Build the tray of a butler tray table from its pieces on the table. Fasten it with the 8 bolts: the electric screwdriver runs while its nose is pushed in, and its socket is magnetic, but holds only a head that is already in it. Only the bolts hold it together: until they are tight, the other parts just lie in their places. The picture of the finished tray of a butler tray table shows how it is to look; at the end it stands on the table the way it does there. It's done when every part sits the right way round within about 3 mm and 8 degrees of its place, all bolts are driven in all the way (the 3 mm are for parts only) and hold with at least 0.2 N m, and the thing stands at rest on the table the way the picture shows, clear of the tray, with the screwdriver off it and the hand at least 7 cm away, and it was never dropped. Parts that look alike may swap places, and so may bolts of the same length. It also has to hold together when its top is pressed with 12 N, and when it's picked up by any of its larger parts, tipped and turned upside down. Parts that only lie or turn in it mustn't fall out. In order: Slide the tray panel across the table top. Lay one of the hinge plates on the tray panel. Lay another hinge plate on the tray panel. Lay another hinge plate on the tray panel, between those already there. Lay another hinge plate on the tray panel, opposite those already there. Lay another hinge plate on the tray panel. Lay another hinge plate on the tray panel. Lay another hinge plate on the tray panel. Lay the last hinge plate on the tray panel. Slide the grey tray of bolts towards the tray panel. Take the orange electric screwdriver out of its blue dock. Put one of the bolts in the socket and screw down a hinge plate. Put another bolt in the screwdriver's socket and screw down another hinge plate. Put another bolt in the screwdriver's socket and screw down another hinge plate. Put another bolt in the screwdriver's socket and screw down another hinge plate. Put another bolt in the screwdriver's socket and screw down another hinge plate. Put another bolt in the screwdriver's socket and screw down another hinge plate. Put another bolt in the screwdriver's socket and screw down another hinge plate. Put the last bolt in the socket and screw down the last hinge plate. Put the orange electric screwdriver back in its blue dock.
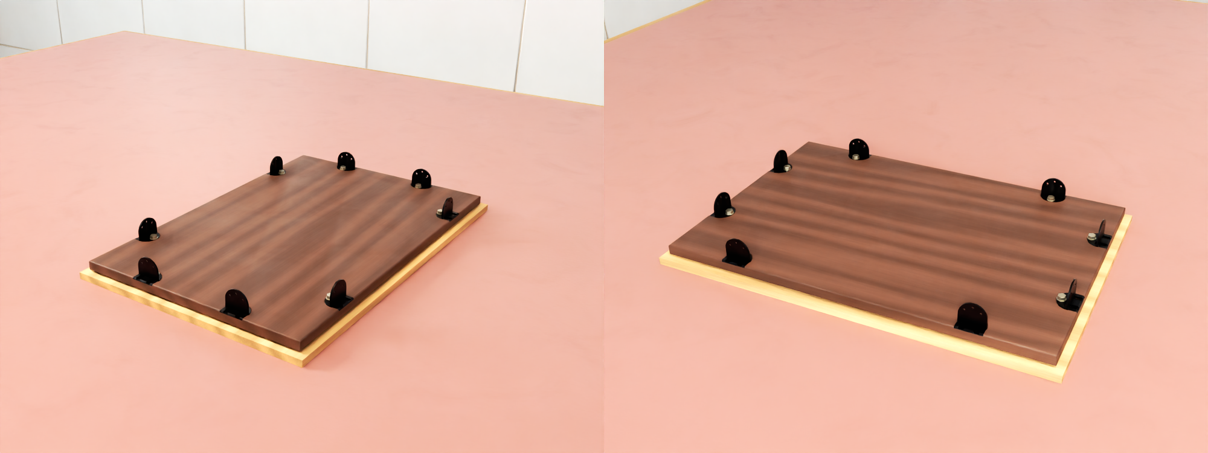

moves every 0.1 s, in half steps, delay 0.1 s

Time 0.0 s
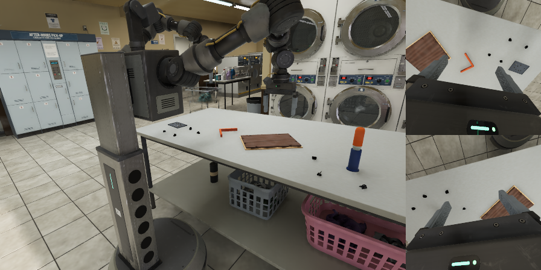C519 R579557477500600500426500567110e557467423 L499530578500600500426500567110e437442593

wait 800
R499500496 L502500498 B500500496
R498500490500502500500 L505500495500502500500 B500500490
R497500478500504500500 L512500487500504500500 B500500482
R497500466500506500500 L517498482500506500500 B500500474
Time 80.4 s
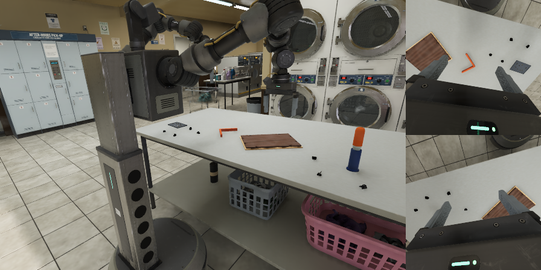C519 R578557474500600500428500569110e556468421 L501530576500600500427500569110e439442592

R495500458500508500500 L520498477500508500500 B500500467
R493500461500506500500 L520500477500508500500 B500500461
R490500465500506500500 L516500480500506500500 B500500455
R489500468500506500500 L514500480500506500500 B500500449
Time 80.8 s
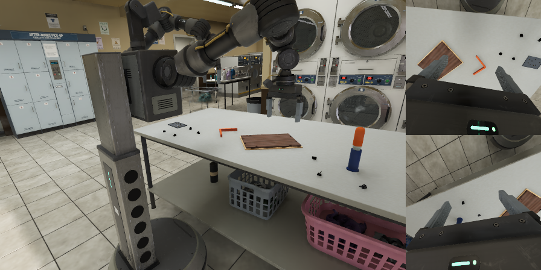C519 R574557450500600500438500579110e545471402 L512530563500600500439500579110e450443587

R487500468500506500500e481514471 L512500481500506500500 B500500443
R487500468500506500500 L512500479500506500500 B500500437
R487500468500506500500e478500482 L510500479502506500500 B500500433
R486500472498506500500 L508498482 B500500429
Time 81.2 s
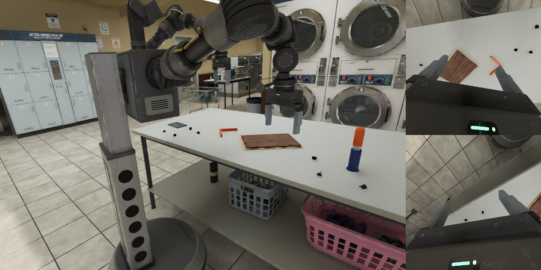C519 R561557419500600501456499590110e524475378 L525530542499600500457500590110e467443576

R485498479498504500500e476484493 L506498482500504498500 B500500425
R484498481500504500500e477478497 L505500485498504498500 B500500420
R479504480498504502500e478474503 L503500485500504500500 B500500417
R484502485e485474507 L501498485500504500500 B500500416
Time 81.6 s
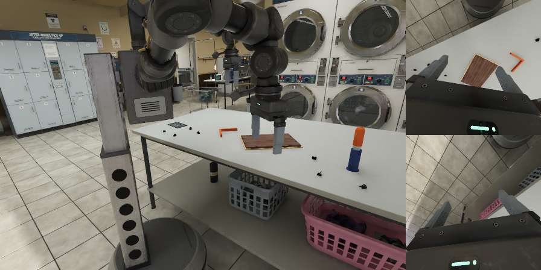C519 R537557386500600500481500598110e492473357 L534530515500600500481500598110e484444561

R497496497500500498500 L500500490e493498485 B500500414
R507488503e495482507 L501498494500502500500 B500500412
L499500496 B500500411
R498496502 L497500497500502500500 B500500411
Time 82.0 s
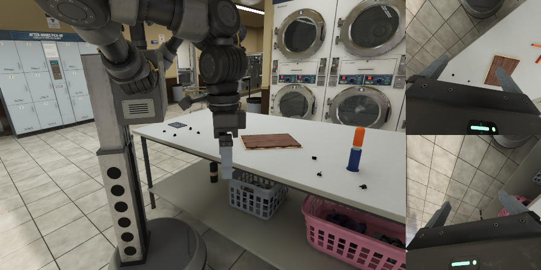C519 R506556360500600500506500600110e454469346 L535530484499600500508500600110e498443541

B500500413
L500500502 B500500415
B500500415
R500500502 L502498508500498500500 B500500419
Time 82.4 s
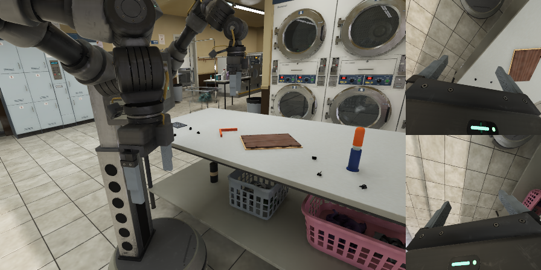C519 R469556343500600500531500595110e415468343 L529530455499600500533500594110e507443519

R502500502 L502498510 B500500421
R502504502 L505498511500496500500 B500500425
R509502502 L507500513 B500500430
R517500504500498500500 L507500515498496500500 B500500434
